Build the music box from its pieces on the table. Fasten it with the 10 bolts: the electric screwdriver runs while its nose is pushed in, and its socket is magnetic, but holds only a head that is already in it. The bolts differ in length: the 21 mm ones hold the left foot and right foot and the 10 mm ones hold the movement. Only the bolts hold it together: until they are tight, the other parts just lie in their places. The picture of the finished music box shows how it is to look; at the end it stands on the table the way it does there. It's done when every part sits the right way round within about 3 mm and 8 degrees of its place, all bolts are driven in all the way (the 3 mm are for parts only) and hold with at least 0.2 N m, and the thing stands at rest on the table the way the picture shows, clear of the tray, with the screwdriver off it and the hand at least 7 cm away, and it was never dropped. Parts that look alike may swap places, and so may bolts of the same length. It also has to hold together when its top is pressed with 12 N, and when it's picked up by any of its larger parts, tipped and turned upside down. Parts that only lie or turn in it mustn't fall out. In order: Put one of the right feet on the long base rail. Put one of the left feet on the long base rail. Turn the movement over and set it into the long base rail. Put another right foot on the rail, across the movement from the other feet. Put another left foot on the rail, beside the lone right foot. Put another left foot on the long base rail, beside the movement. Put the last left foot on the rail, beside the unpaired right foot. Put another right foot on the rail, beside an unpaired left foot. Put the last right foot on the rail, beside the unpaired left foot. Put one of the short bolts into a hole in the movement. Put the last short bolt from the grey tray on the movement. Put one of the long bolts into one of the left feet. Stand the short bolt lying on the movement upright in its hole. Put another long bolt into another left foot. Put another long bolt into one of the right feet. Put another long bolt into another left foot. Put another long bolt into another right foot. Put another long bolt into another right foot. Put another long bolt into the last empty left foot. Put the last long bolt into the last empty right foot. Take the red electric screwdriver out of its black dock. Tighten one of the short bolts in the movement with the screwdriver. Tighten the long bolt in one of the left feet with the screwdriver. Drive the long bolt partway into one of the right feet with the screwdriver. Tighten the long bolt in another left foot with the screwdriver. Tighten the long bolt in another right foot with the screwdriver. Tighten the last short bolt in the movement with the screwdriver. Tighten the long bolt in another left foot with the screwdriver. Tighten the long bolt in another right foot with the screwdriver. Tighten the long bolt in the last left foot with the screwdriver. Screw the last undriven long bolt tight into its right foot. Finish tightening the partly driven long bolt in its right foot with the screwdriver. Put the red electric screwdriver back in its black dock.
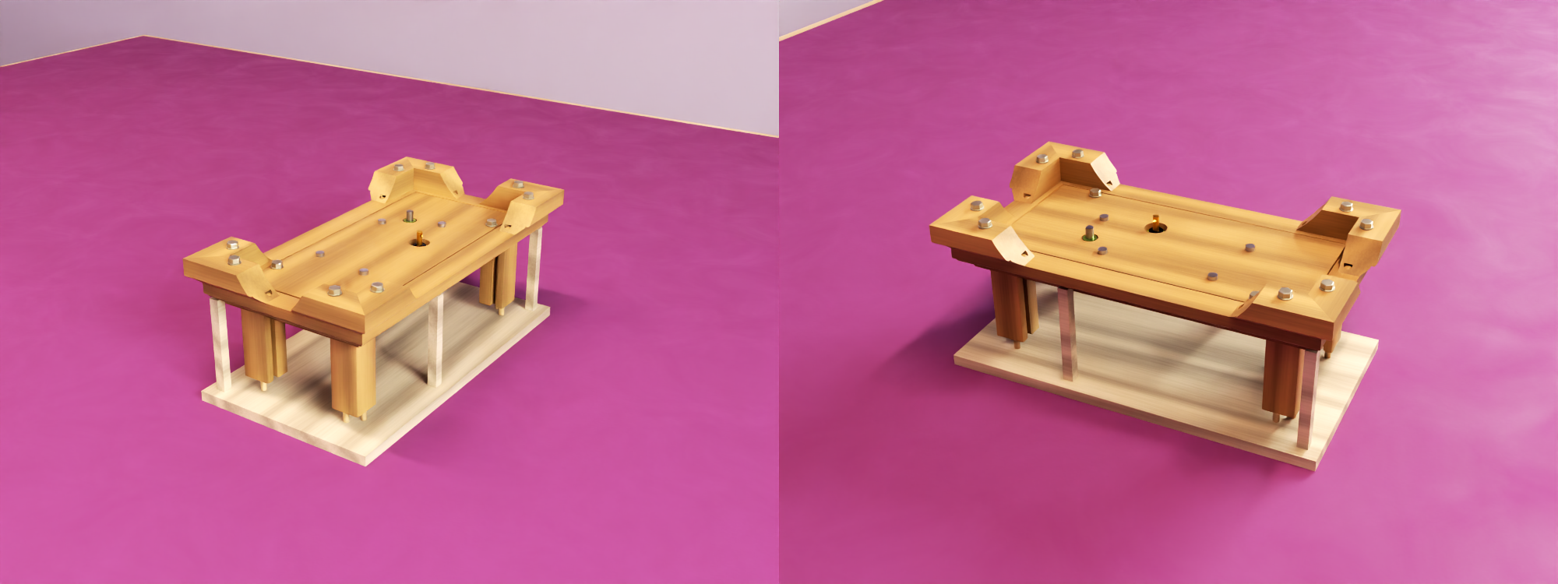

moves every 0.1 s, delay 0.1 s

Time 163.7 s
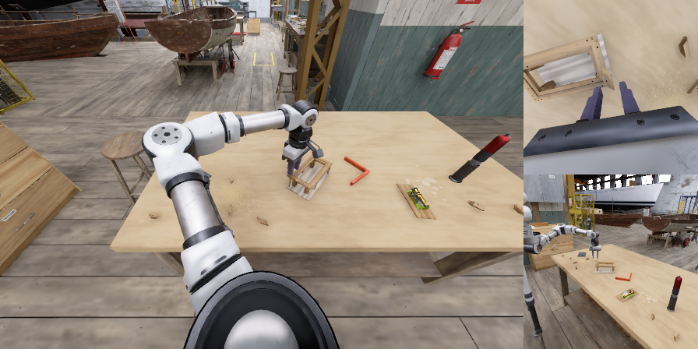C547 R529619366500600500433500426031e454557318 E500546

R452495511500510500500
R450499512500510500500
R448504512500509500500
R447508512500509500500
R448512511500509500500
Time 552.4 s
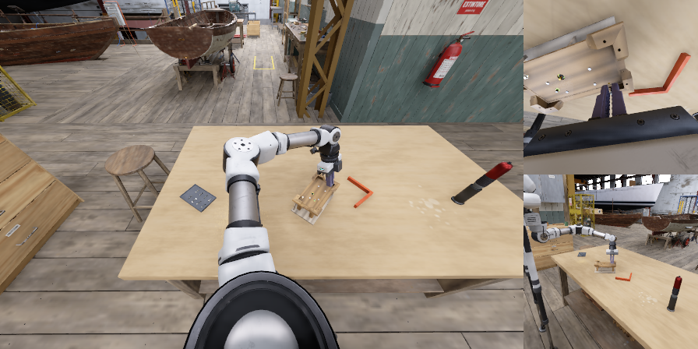C546 R575645370524595479570498572006e486575332 E500546

hold
hold
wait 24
R499500500
R498501499
R498504499
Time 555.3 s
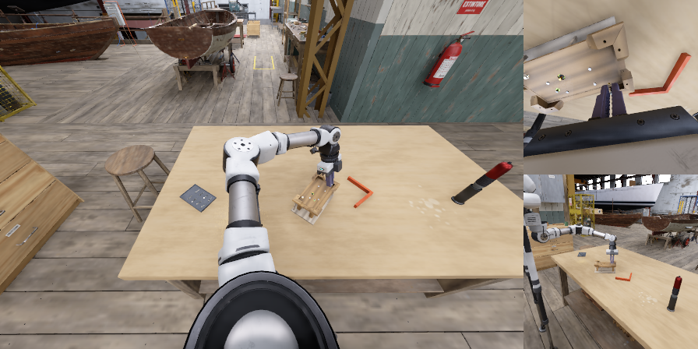C547 R574645369524595479570498572006e486575332 E500546

R499508500
R500508500
R500506500
R500504500
R500503500
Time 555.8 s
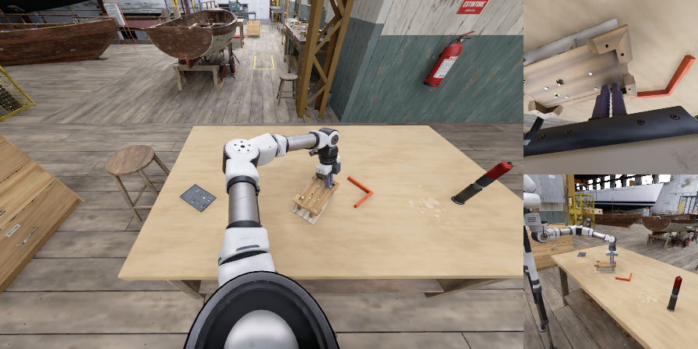C547 R574648369524595479570498572006e486576332 E500546

R500502500
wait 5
R500501500500500500514
R500501500500500500506
R500499500
R500498500
R500496500
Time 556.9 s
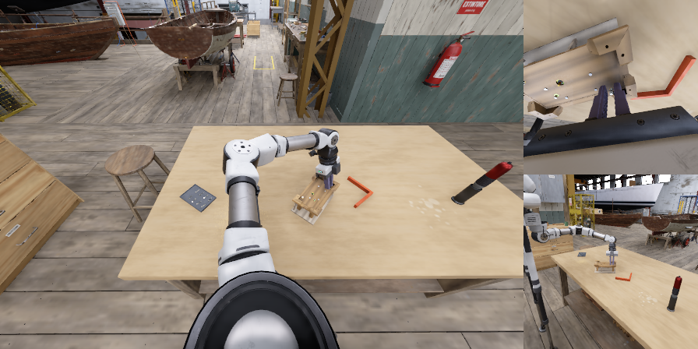C547 R574648369524595479570498572019e486577332 E500546

R500492500
R499489500500500500503
R498486501
R498486502
R499491501
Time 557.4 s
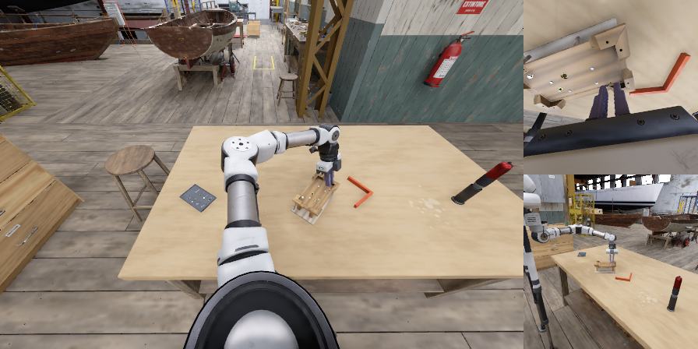C547 R573643370524595479570498572012e485574332 E500546

hold
hold
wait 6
Re502495500
hold
hold
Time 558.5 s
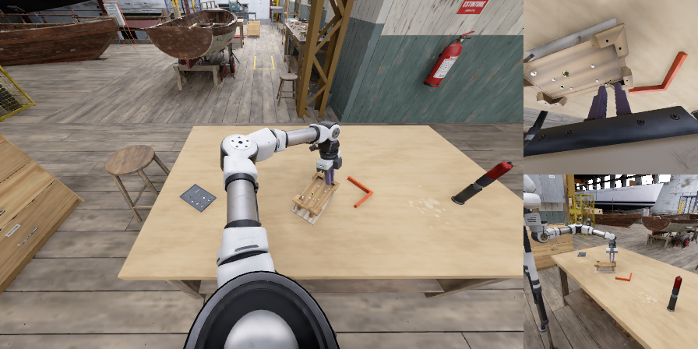C547 R573641370524595479570498572015e485572332 E500546

hold
hold
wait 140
R499499500
R493492499501501499500
R485485499504503499500
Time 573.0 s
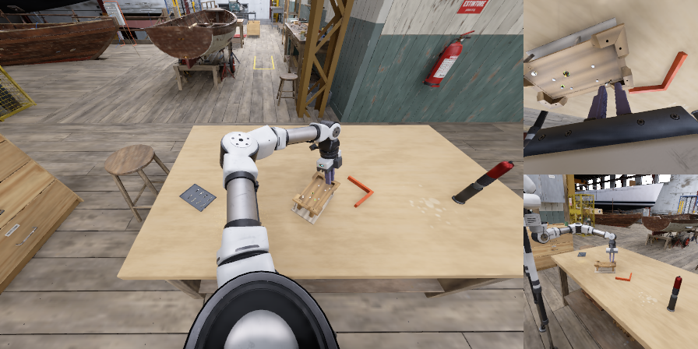C547 R573640370524595479570498571015e485571332 E500546

R473483500508507497500
R463486500511510496500
R457490499513511496500
R455493497514511497500
R454496496514511498500
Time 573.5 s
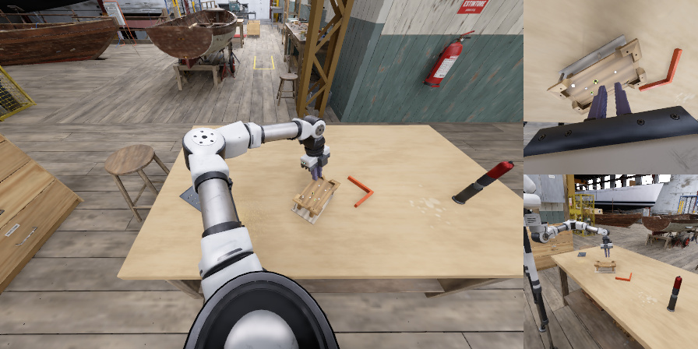C547 R553633369528596496580479556015e461563323 E500546

R454497497513512498500
R453499498513512498500
R453501498514511499500
R453504498514511499500
R453505499514511499500
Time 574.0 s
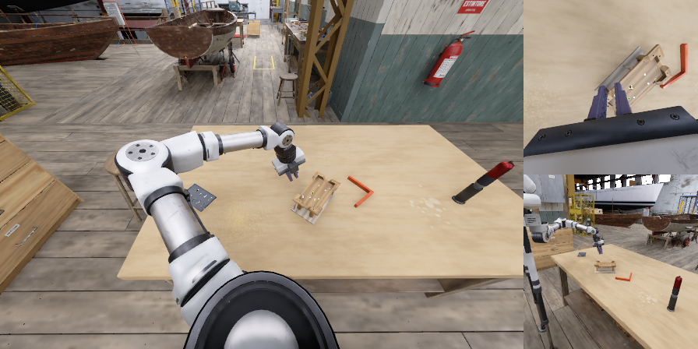C547 R530632368531594513588467533015e442562310 E500546

R452506499514511500500
R451505498514510501500
R451504498514510501500
R451504499514510501500
R451506498514510502500
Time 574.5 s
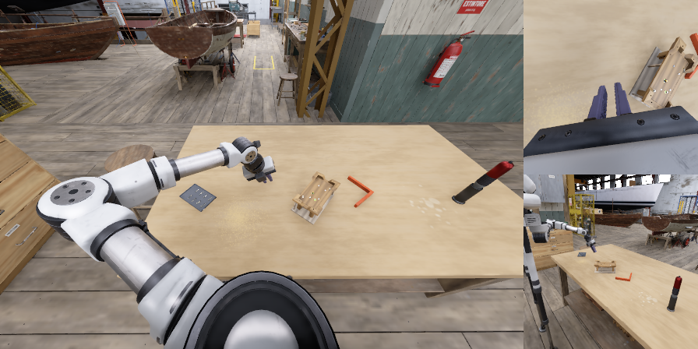C546 R504635367535589531592462505015e422566288 E500546

R451508497515510503500
R450509497515510503500
R450509499515510503500
R451511499515509504500
R453512498515509504500
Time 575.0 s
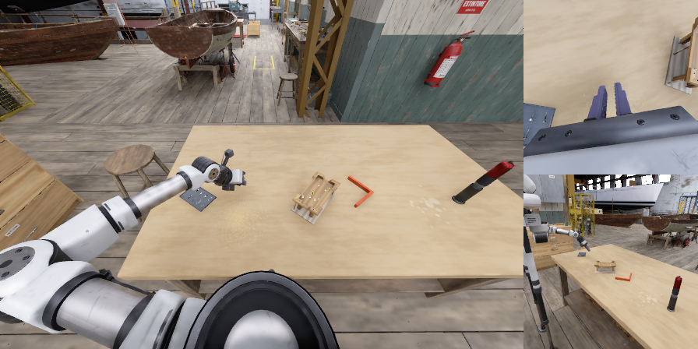C547 R475640366538578549593471476015e411578259 E500546

R454512498515509504500
R454514499515508505500
R455517499515508506500
R457519498516508506500
R460523498515507506500
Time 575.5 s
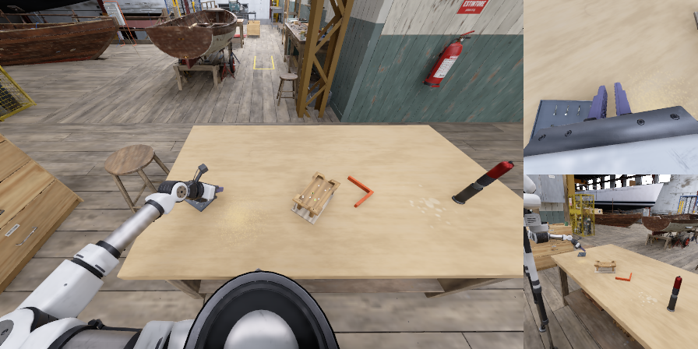C547 R452647365540567562590487457015e410591243 E500546

R466525498513506505500
R479523498508504503500
R489518498504501502500
R496510499
hold
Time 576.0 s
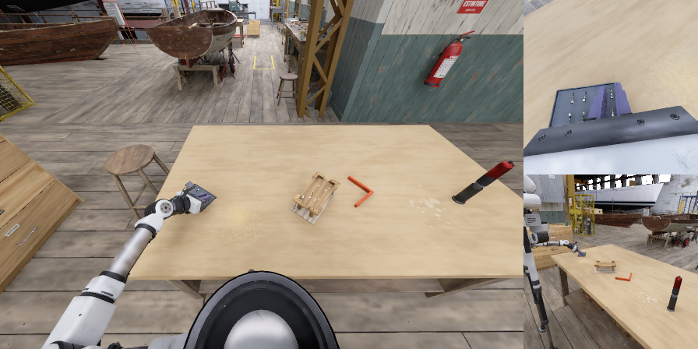C547 R440658364540559570587500450015e415609234 E500546

hold
hold
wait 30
R500503501
R499507503
R499510503
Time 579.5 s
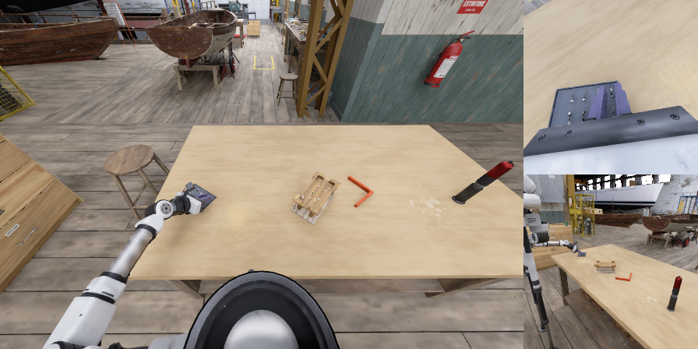C547 R440659364540559570587500450015e415610234 E500546

R500510502
R500507501
R498503501501501500500
R496501502
R495500502500500500500
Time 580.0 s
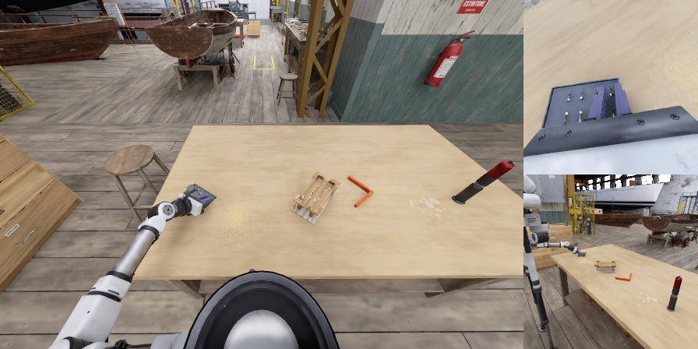C547 R439663365541559570586500450015e416613235 E500546

R496500502
R497500502
R498499502
R499497501
R500496500500503500500
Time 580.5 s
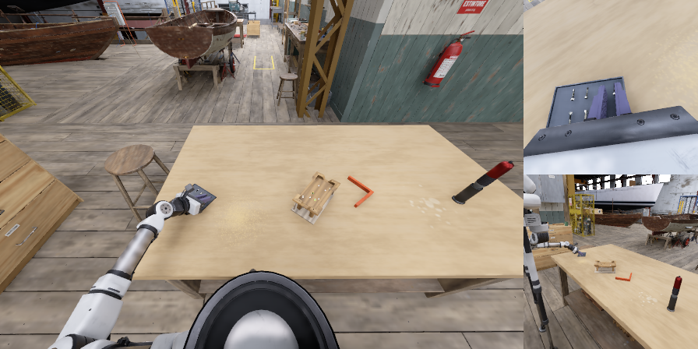C547 R437663367541559570586500450015e416613236 E500546

R501496498500508500500
R502497498500511500500
R502497498500511500500
R502498499500509500500
hold
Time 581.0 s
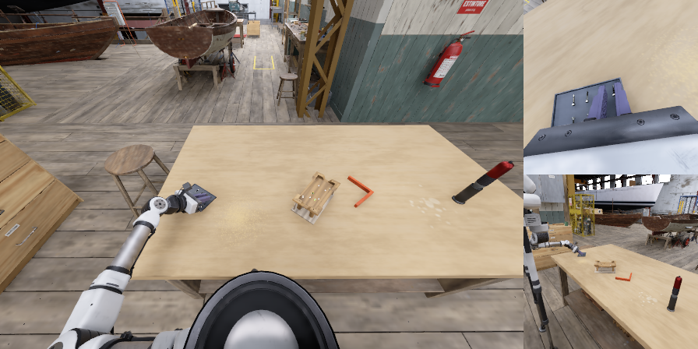C547 R438661366550559564579500438015e417614239 E500546

hold
hold
hold
Re498493501
hold
hold
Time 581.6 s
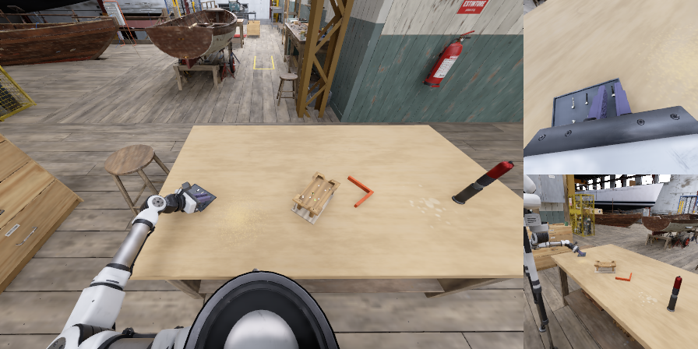C547 R438661366552559562576500435015e417614240 E500546

hold
hold
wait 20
R500502500500499500496
R500505499500498500500
R501508499
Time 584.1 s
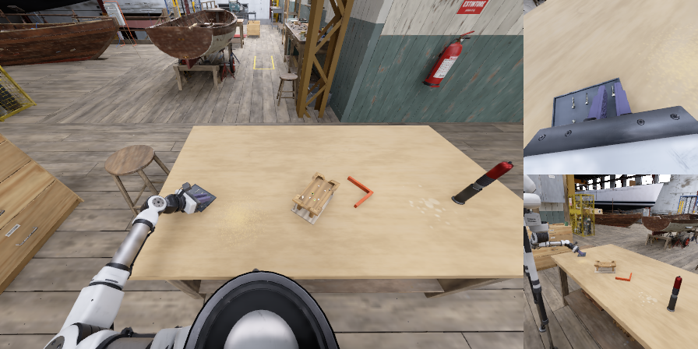C547 R438662366552559562577500436015e416613240 E500546

R501508499500499500506
R500507500500499500490
hold
hold
R499503500499500501486
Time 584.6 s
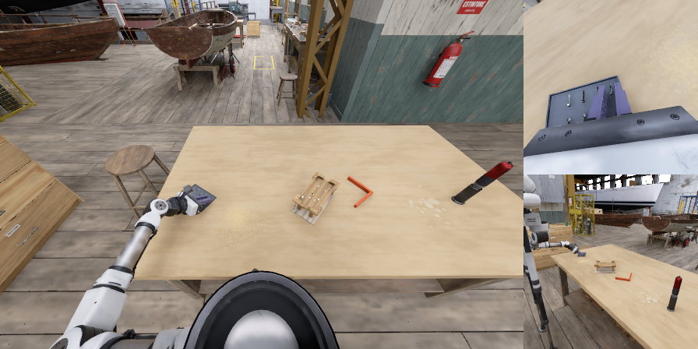C546 R439664366551558563578500437013e417615240 E500546

hold
hold
hold
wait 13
R501496501
R503486501
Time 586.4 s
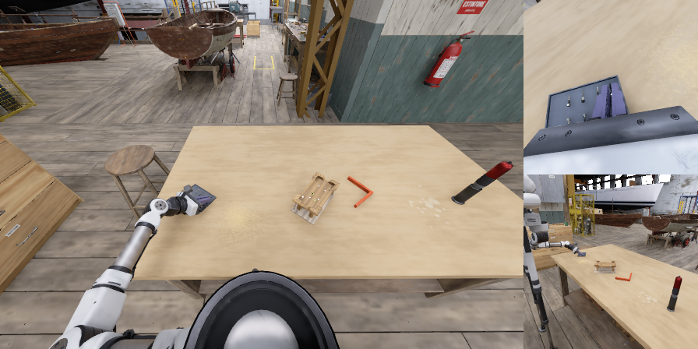C546 R438664365551558563578500437005e417615240 E500546

R511473500498500502500
R520464497495500505500
R529465496491501508500
R536470496489501510500
R541476496487501511500
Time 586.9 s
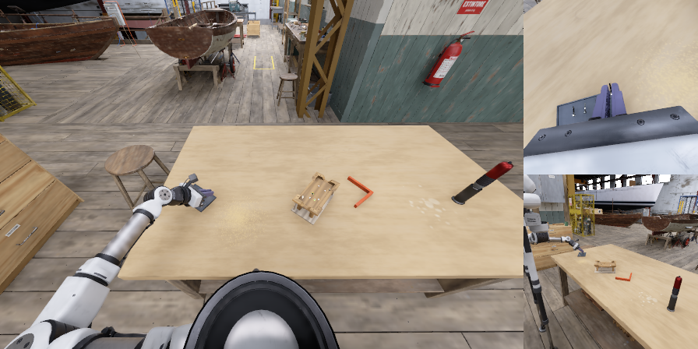C546 R446650365546567558578501437005e411598241 E500546

R542479497487501511500
R542483497486501511500
R543487496486502511500
R544489495486502512500
R545489496487501512500
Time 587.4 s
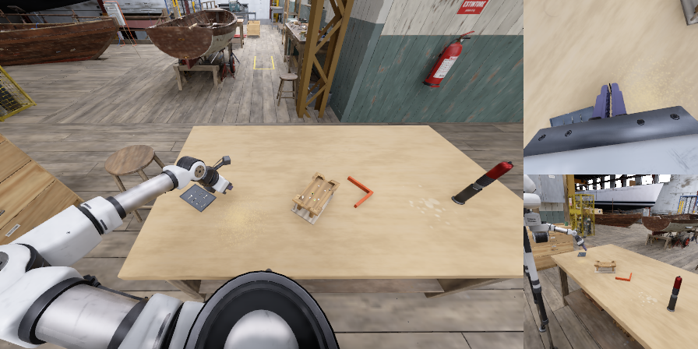C547 R469640363531587538576501435005e412567261 E500546

R547490496487501512500
R547493495486501511500
R546494494486501511500e535484553
R545493494486501511500e534498551
R544493495486502511500
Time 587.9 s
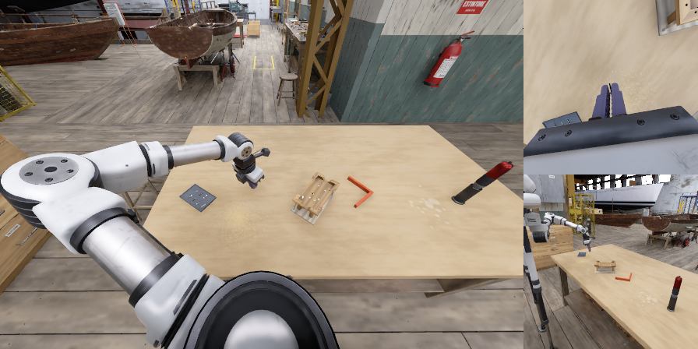C547 R494635360512598514574501433005e427551289 E500546

R544496497486502512500
R543498497486501512500
R542499496486501511500
R541501496486501511500
R542502496486501511500
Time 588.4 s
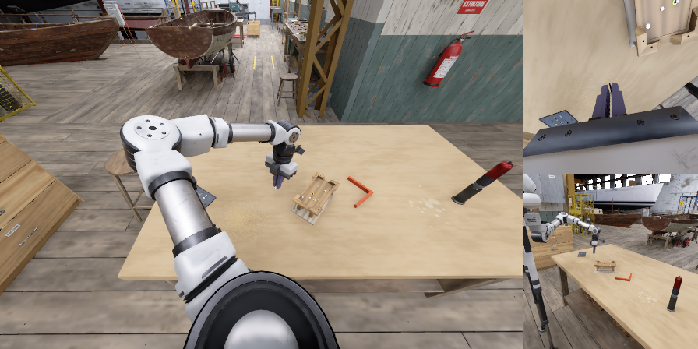C547 R519633357488598485573498431005e458551319 E500546

R540505497486502511500
R535509497486502511500
R526514498489501509500e547516517
R518516498493500506500
R509511499496500503500
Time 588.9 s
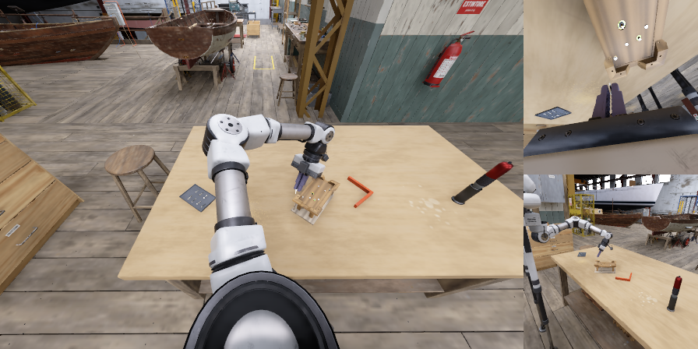C547 R536637356471589464572496430005e481558329 E500546

R503505500
hold
hold
hold
hold
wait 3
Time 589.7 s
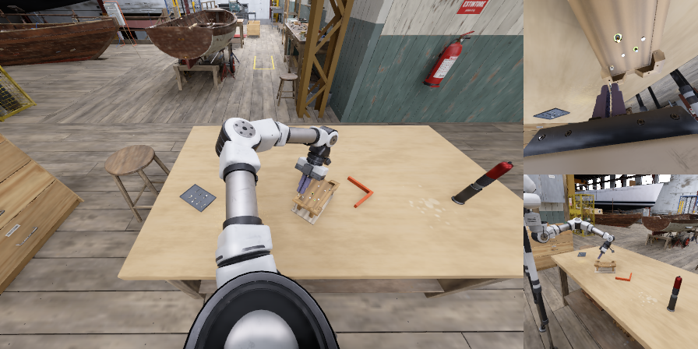C547 R539640356469587461572495430005e486561331 E500546

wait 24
R499502499
R499504499
R499504500
R500504500
R500504500
R500504500
